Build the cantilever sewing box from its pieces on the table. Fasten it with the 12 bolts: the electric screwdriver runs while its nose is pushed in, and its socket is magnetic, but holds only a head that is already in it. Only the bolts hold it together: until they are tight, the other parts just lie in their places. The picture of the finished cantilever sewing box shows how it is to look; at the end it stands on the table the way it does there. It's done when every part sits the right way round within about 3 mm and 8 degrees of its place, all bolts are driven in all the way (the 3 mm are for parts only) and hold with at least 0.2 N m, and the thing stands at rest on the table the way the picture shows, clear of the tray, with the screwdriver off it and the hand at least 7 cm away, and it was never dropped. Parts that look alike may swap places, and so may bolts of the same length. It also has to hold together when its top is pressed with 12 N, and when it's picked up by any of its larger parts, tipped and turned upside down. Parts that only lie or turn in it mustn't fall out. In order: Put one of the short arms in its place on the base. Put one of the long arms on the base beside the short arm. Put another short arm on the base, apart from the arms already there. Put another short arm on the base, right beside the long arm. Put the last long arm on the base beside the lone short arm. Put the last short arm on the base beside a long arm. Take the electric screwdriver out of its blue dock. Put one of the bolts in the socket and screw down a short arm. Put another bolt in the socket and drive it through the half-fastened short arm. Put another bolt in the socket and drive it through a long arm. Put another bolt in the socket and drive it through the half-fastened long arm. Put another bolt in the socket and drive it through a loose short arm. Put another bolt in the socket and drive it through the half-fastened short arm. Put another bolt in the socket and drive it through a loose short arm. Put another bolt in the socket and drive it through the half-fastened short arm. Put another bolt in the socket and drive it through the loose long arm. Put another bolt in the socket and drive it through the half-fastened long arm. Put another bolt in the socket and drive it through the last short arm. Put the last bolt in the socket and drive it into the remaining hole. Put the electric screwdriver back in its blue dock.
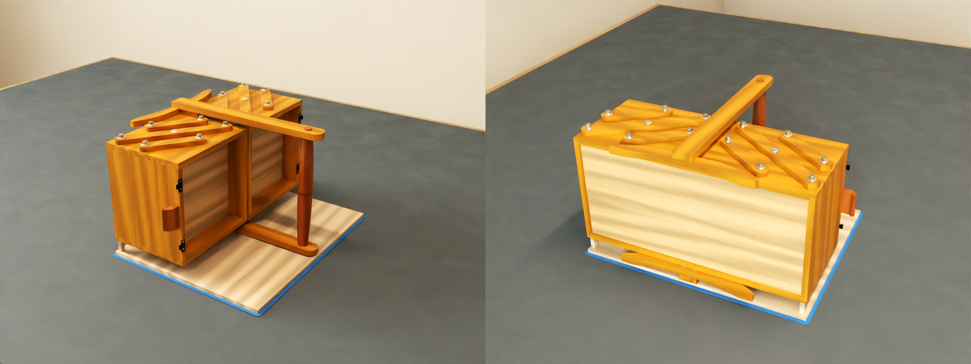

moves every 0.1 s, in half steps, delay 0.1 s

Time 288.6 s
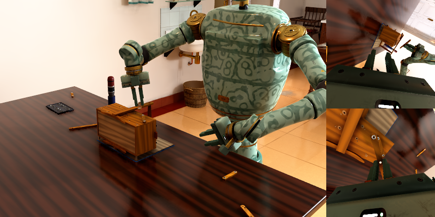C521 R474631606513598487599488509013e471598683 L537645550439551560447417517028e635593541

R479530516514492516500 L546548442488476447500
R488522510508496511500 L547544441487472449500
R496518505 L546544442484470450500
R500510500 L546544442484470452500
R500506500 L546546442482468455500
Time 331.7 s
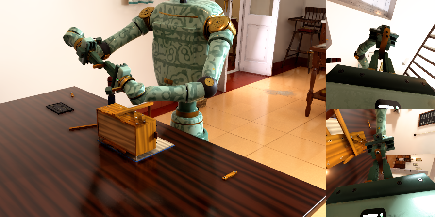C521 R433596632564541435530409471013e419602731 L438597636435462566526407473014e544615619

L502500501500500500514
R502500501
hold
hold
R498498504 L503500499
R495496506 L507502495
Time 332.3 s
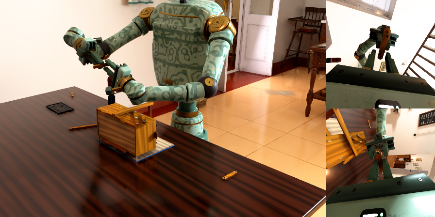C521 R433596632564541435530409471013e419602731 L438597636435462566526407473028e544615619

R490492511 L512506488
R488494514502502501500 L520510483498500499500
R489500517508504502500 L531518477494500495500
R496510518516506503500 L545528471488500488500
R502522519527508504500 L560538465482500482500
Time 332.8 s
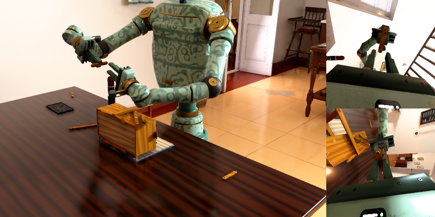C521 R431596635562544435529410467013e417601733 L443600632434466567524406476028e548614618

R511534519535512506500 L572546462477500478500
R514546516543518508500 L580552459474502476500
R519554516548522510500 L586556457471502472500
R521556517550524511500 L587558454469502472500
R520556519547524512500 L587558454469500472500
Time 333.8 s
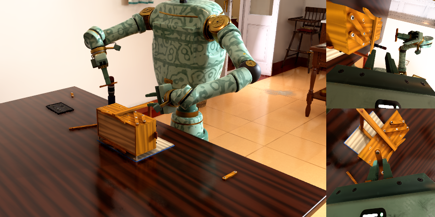C521 R439621644527591469513465407013e413590730 L486629608434534567477406524028e583595606

R515552519538532523500 L592556449470500470500
R515548519535532524500 L592556449470500470500
R514544516528530520500 L589554450469502472500
R514538513522524515500 L591554451469502472500
R509534509516516512500 L592554449468502469500
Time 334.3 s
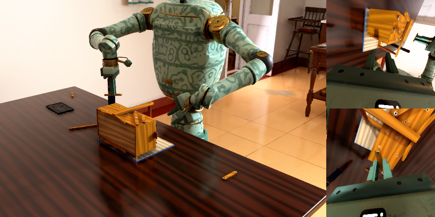C521 R443634648504600494489495401013e417583720 L510643594447565554455424547028e594586606

R506526505510508507500 L593554447468500469500
R504520502503504504500 L594552446470500470500
R501514503 L593552447470502470500
R501508503 L592550449470502470500
L593552447470500470500
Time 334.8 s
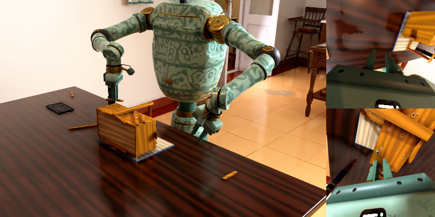C521 R444640649499600500483500401013e419584716 L536658579470590531438457566028e602580609

R500500500 L595552447470500470500
L593550447469500472500
L589548450469500472500
L575544457474502476500
L556540467480502481500
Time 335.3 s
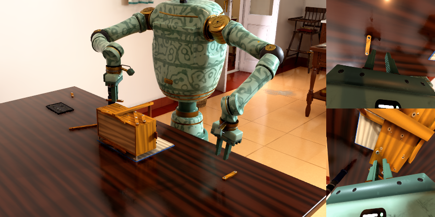C521 R444640649499600500483500401013e419584716 L558670567492599508432489572028e604580610

L537534480488500488500
L519524489494500495500
L506516496496500498500
L500508500
L499504502
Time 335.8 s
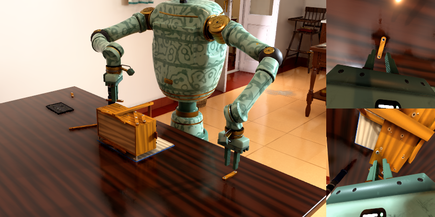C521 R444640649499600500483500401013e419584716 L565677563499600500432500573028e604582610

hold
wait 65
R500500500 L500500500
R501504498 L500504500
R500508496 L499510502
R499510493501500498500 L501516503
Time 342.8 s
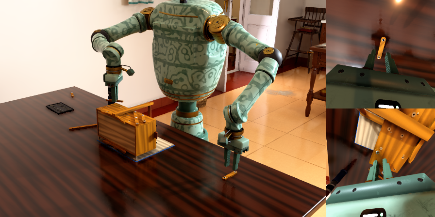C521 R444641649499600500483500401013e420585716 L565677563499600500432500573028e603583610

R499512493 L501522503
R499514493 L499524502
R498512495e505516498 L499522502
R499510497 L499518502
R500508500 L502514501
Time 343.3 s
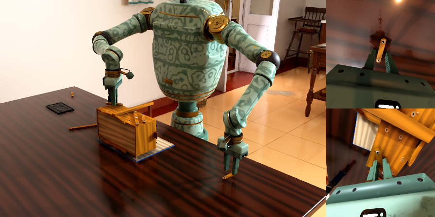C521 R444644647500600501483501401013e421587715 L564683563499600500432500573028e601586610

R500506500 L502510501
L502510501
R502504501 L499508502
R502504501 L499506502
R499504502
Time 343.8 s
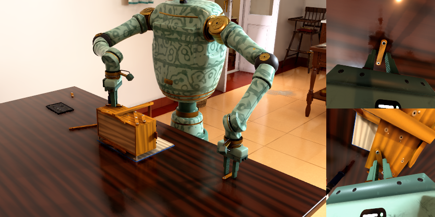C521 R444646647500600500483500401013e422589715 L565686563499600500432500573028e600588610

R499504502
L501500498
R500504500
hold
hold
L500498500500500500472
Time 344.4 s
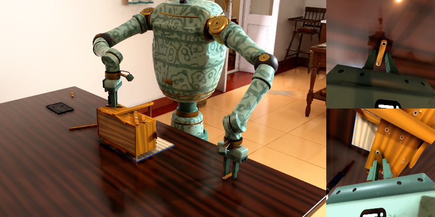C521 R444646647500600500483500401013e422589715 L565687563499600500432500573028e600588610

hold
hold
hold
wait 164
R500502500
R502498501500500500514
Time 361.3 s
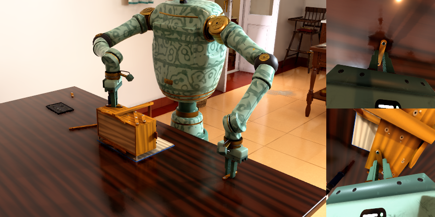C521 R444646647500600500483500401013e422589715 L565687563499600500432500573013e600588610

R502498501500500500506
hold
R499496502 L500496500
R499492502 L499492502
R497486501 L499484502
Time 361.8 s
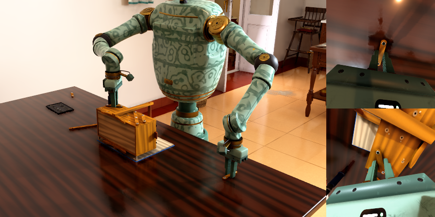C521 R444646647500600500483500401019e422589715 L565686563499600500432500573013e600588610

R496480503500498500500 L496476503500498500500
R484480510500496500500 L490462506500494500500
R466480519500492500500 L481446511501492498500
R443486530500488500500 L471430515501488498500
R428492538500482500504 L464420518500484500500
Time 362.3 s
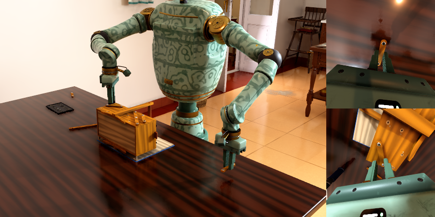C521 R437641650500600500488500401019e418586719 L561675565500600500428500569013e604582610

R415496545500480500500 L456412521500482500500
R409498549500478500500 L454410522502480501500
R406502550500478500500 L454408522502478501500
R410506547499478502500 L454408522502478501500
R419520543501478503500e490518544 L451412523503480499500
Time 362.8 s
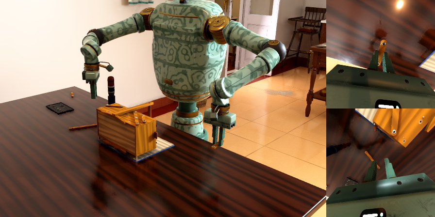C521 R416641661500600500506500400023e411586731 L551654570500600499417500556013e606576610

R430536537502478501504 L447422525503480499500
R443560530500478500500 L438440530500480500500
R454578526499478502500 L430456534500478500500e465502481
R463588522499478502500 L419472538500478500500
R469592518499478502500 L411486541500480500500
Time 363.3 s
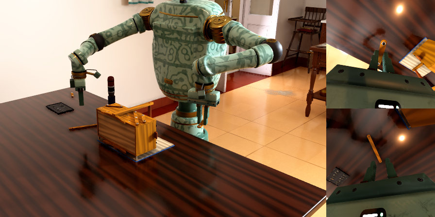C521 R400655670500600500526500403027e410593740 L535637577500600499408500539013e602574608

R475586514499482502500 L405498543502480501500
R479574510499486502500 L405502544502480501500
R488556505499490502500 L404500546500480500500
R495538502 L406500547500480500500
R497520501 L406500545500480500500
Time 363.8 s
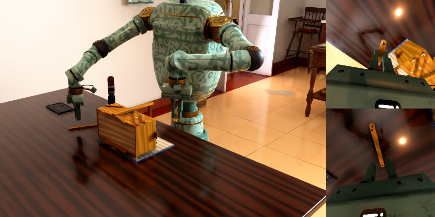C521 R395674672499600501539501408027e415602739 L511636589500600499402500522013e583580601

R500510500 L406500545500480500500
R500504500 L405500543499480502500
L405500543499480502500
L405498544499480502500
L406496545499480502500
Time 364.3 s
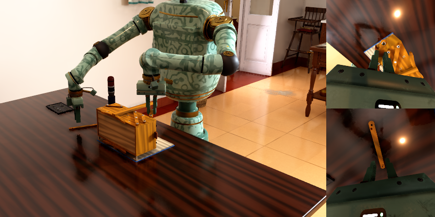C521 R394676672499600500539501408027e416603739 L486637600501600499400501503013e560585600

L410498543500480500500e411500519
L416502539500482500500e417492519
L433506532499486502500
L450510524499488502500
L471514515
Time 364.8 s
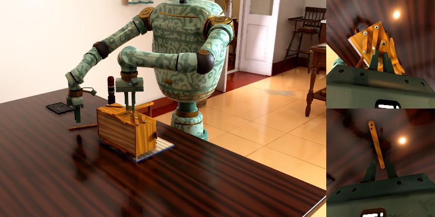C521 R394676672499600500539501408027e416604739 L465638610501600499401501488013e537585605

L488516507
L496514503
L499510502
Le501496498
L502500501500498500500
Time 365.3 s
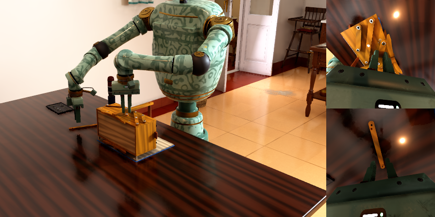C521 R394676672499600500539501408027e416604739 L462641612500600499401500486013e533587608

hold
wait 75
R502500501 L501500503
R502504501 L501504503
R502510501 L505508503
R502516501 L508510502
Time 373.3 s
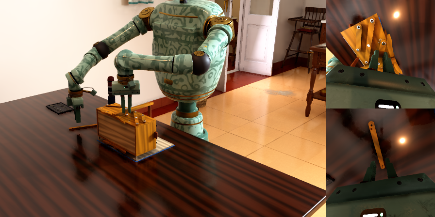C521 R394676672499600500539501408027e416604739 L462641612500600499401500485013e533587607

R501518503500498500500 L508512502
R501520503 L507514504502498501500
R501522503 L507512504
R501520503 L505510503
R499518502 L502508501
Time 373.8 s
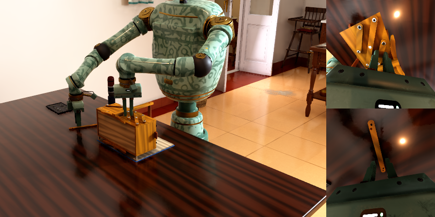C521 R395682673499600500540501408027e418606738 L464645612500600500401500484013e536589607

R500514500 L502508501
R500512500 L502506501
R500508500 L502506501
R502506501 L500504500
L500504500
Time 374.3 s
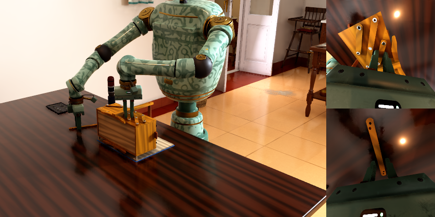C521 R394686673499600500540501408027e419607736 L464647612500600500401500484013e536590608

hold
R500500500 L502502501
L502502501
hold
R500500500500500500473 L502504501
hold
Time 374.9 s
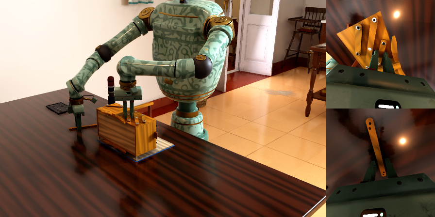C521 R395686673499600500540500408027e419608736 L464647612500600500401500484013e536591608

hold
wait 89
L502502501
L502500501
L502500501500500500514
L502500501500500500506
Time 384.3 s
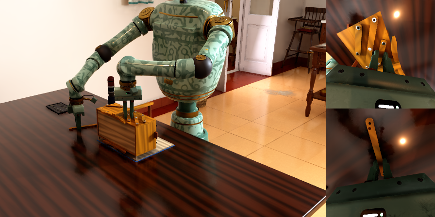C521 R395686673499600500540501408013e419608736 L464647612500600500401500484013e536591608

hold
L500498500
R500498500 L500496500
R500494500 L500494500
R502486501498502499500 L499488502
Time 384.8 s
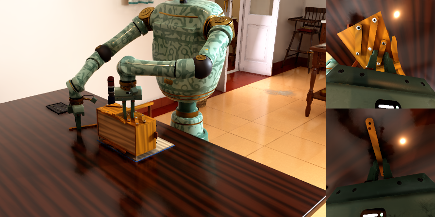C521 R395686673499600500540501408013e419608736 L464647612500600500401500484019e536590608

R504478500 L499482502502500501500
R507468499495504493500 L496476507505500504500
R514452494489508486500 L491468513511498510500
R522438491480512477500 L484460523518498518500
R530426488474516467500 L479456534526498524500
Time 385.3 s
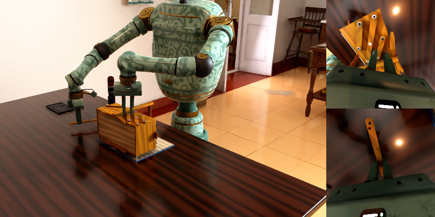C521 R397677672505600494535492407013e417606740 L463641614495600505401496483019e537589607

R536416486470520461500 L474452543533498532504
R539410484468520457500 L470448548538496536500
R541406485467520453500 L468446551541496538500
R541404485468520451500 L467444553543496539500
R539404484471518450500 L467444553543498539500
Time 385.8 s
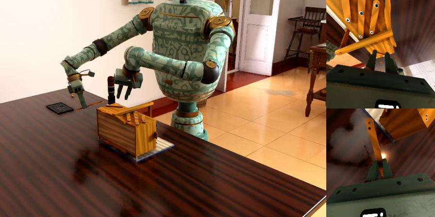C521 R406656669535586464510459409013e412603754 L455629626466588535407474476023e543596607

R537402485471516450500 L468442551543498539500
R537402485472516448500 L468440551541498538500
R537400487473516447500 L468440551543496539500
R537400487474512445500 L470440552543498539505e495564551
R535400488475510446500 L472440548543498539500
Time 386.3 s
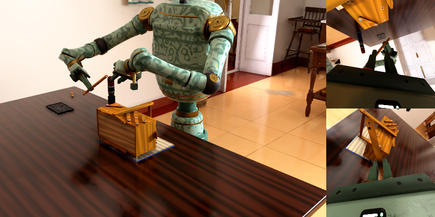C521 R416628665562549438470441425013e412604764 L446612640439548563421455458028e545612617

R535402488477508446500 L473442547542498536500
R535404488477506446500 L473444545540498536500
R533414487478504454500e519532498 L473450540536500531500
R527432486483504463500e525538490 L475460537528500525500
R524454487489502472500e525536486 L478474531519500516500
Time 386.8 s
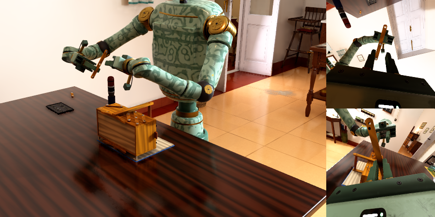C521 R424608662570511430445446436013e415608765 L440600650431510571434451443028e541623628

R520474486495502484500 L482484522511498510500
R518488486497500492500e514520485 L488494516
R512494490 L492496512
Re511512492 L496498507
R503500499
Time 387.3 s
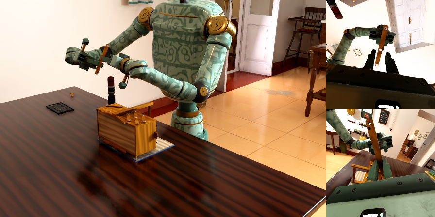C521 R428603659570501429439450439013e419614762 L436597655430501571438451439028e537626635

hold
L500500500
hold
hold
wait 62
L498500504
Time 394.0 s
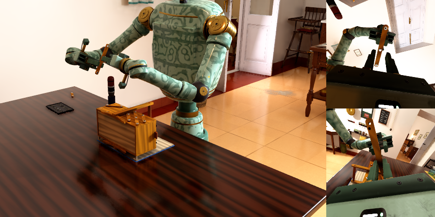C521 R428603658570501429439450439013e420615761 L436597655430501571438451439028e537625635

L494500508502500501500
L491500513
L490500515
L488500514
L489500513500498500500
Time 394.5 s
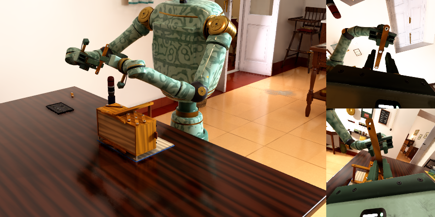C521 R428603659570501429439450439013e420615761 L433598658430500571438451439028e535626636

L490500511
L493500510
L494500508
L495500506
L496498505
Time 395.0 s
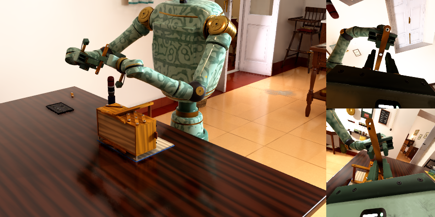C521 R428603658570501429439450439013e420615761 L431598660429500570438451438028e534626638

hold
hold
L502500501500500500472
hold
hold
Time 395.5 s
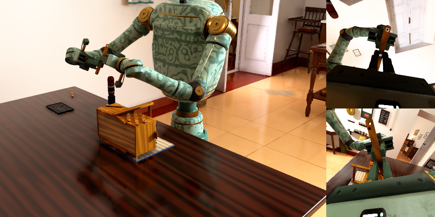C521 R428603658570501429439450439013e420615761 L431598661429500570438451438014e534626638

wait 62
R500498500500500500515
hold
hold
hold
hold
R498500504 L504498497
R494500508 L508498493
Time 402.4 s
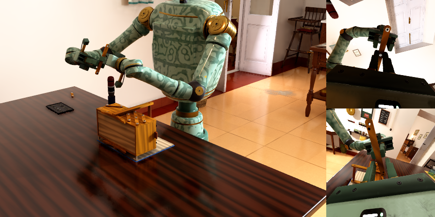C521 R428603658570501429439450439028e420615761 L431598661429500570438451438013e534626638

R489498513499500502500 L512500488
R488500521498500504500 L515502487499500497500
R488508534498500508500 L515506483498500490500
R489516550498498517500 L516514481496498480500
R492526567496498527500 L513524482494498471500
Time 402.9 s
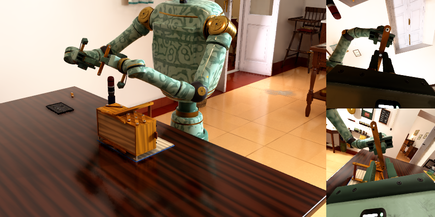C521 R425604663570502429440448439028e419614765 L434598657429503570437453438013e536625635

R494534580494496535500 L512532486494496462500
R498542590494494544500 L508536484492494454500
R500544596494492548500 L508540484491492446500e496466462
R496546598494490548500 L509542482489490446500
R492548598492488547500 L509544482489486446500
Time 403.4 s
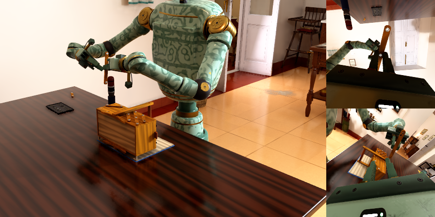C521 R424613684568523430463429441028e420610785 L437607653432532566426474437013e538619626

R484548597494484548500 L510544480486484446500
R475548592495482547500 L511542481487482449500
R464548591496482545500e516472550 L511540478484480450500
R459550592498480546500 L512540479484478450500
R459550593498478546500 L512540479484476452500
